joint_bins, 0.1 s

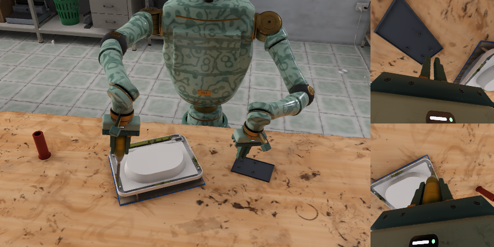R joints 106 17 -105 46 127 -103 45, 667 -234 204, 6 -15 -99, 25 -95 16, 33. L joints 53 32 -47 96 105 -123 -71, 490 166 64, -7 -20 -98, 35 -92 16, 10. Torso joints 285. Base. Camera 1470 75 937, -79 -10 -60, -12 99 0

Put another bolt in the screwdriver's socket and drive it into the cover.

128 128 128 128 128 128 128 0 126 128 129 131 125 126 107 23 128 128 128 128
